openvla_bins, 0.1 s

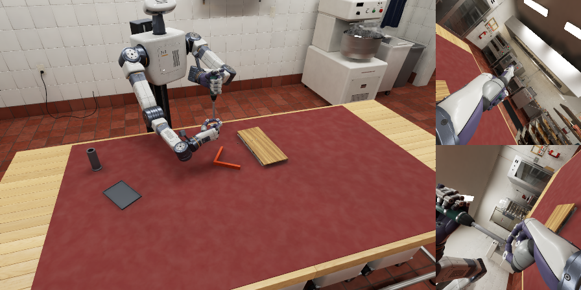R -18 -127 1262, 22 -79 57, 96 7 -28, 0, tips 18 41 106, 19 54 107, 7 45 63, -11 43 56, -22 41 51. L -29 -248 1090, -13 55 -83, -99 -2 14, 0, tips 66 -95 79, 22 -44 77, 5 -42 76, -11 -39 75, -29 -45 76. Base. Camera 833, 0 -81 -59

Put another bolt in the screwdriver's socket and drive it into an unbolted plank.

128 128 128 128 128 128 0 128 128 128 128 128 128 128 128 128 128 128 128 128 128 128 128 128 128 128 128 128 0 128 128 128 128 128 128 128 128 128 128 128 128 128 128 128 128 128 128
